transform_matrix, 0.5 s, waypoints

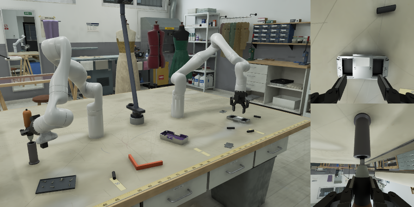R 200 -708 164, -88 -23 -42, 26 -97 -1, 30. L 391 618 81, 0 0 -100, 99 13 0, 68. Camera 1424 -866 599, -78 56 -27, 58 81 0
right matrix: 0.406 0.257 -0.877 0.200 0.113 -0.966 -0.231 -0.708 -0.907 -0.006 -0.421 0.164; gripper: 0.030
left matrix: -0.132 0.991 0.002 0.391 0.991 0.132 0.004 0.618 0.004 0.003 -1.000 0.081; gripper: 0.068

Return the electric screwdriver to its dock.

right matrix: 0.409 0.257 -0.876 0.200 0.114 -0.966 -0.231 -0.707 -0.906 -0.006 -0.424 0.137; gripper: 0.015
